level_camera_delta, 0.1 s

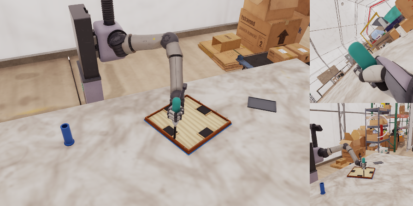R 112 727 840, 52 -10 -85, -86 -9 -51, 0, tips 30 50 88, 16 28 65, 5 26 63, -7 23 60. Base. Camera 914, 0 61 79, 100 0 0

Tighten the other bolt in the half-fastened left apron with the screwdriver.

R500502500500500500500t499511494i500508477m500513483r499512483 B500500500
